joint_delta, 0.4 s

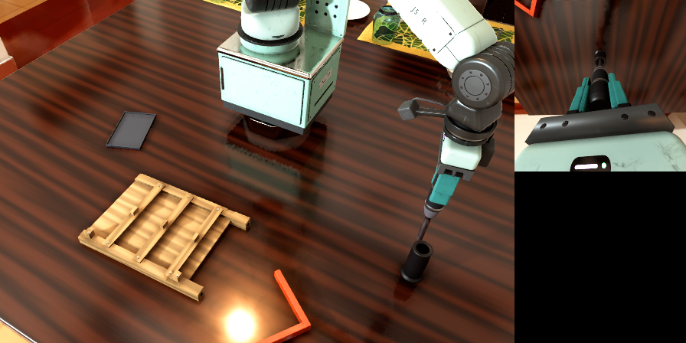R joints -44 49 23 72 -19 63 -30, 322 470 256, 0 0 -100, -99 -16 0, 31. Camera 919 451 813, -61 -34 -71, -49 87 0

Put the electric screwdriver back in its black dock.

R480575480500479421518469
